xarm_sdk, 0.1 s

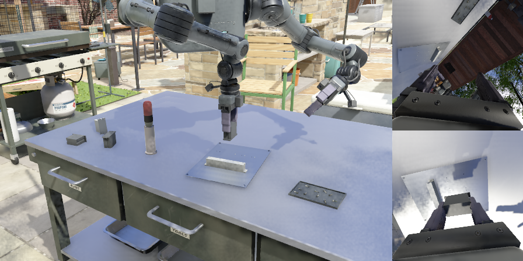R 192 64 134, 1 0 -100, -80 60 0, 55. L 270 347 212, 44 -83 -36, 68 5 73, 91. Base. Camera 1411 -264 601, -92 15 -36, 18 98 -3
right.set_servo_cartesian([191.9, 63.6, 134.2, -179.7, 0.2, -126.8])
right.set_gripper_position(498)
left.set_servo_cartesian([269.7, 347.3, 212.5, 116.2, 35.8, 43.9])
left.set_gripper_position(820)
base.move(0.0, 0.0, 0.0)

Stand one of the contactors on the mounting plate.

right.set_servo_cartesian([190.9, 63.5, 129.2, -179.7, 0.2, -126.8])
right.set_gripper_position(365)
left.set_servo_cartesian([269.6, 347.5, 212.7, 116.2, 35.8, 43.9])
base.move(0.0, -0.1, 0.0)
